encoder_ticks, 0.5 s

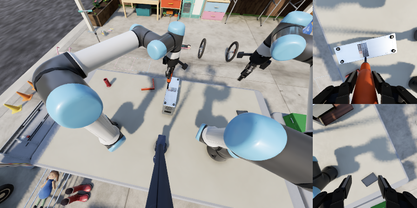R joints -20 -17 99 83 90 100, 451 -420 380, 0 0 -100, 87 -50 0, 60. L joints 33 6 88 94 90 -72, 433 12 324, 0 -1 -100, -96 26 -1, 42. Camera -96 12 846, 48 9 -87, 18 -98 0
1820,1859,3178,2989,3073,3184,60,2428,2111,3047,3119,3067,1229,42

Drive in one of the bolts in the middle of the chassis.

1820,1859,3178,2989,3074,3184,60,2428,2111,3051,3123,3067,1229,33
